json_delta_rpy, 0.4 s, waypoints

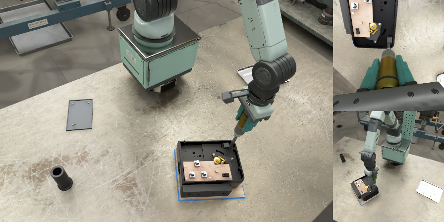R 473 -9 220, -1 4 -100, -95 31 2, 34. Camera 662 -489 829, -46 40 -80, 57 82 8

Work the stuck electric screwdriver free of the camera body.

{"arm": {"position": {"x": 0.2, "y": -0.8, "z": 1.5}, "rotation": {"roll": -0.2, "pitch": -0.3, "yaw": 0.0}, "grip": 0.25}}
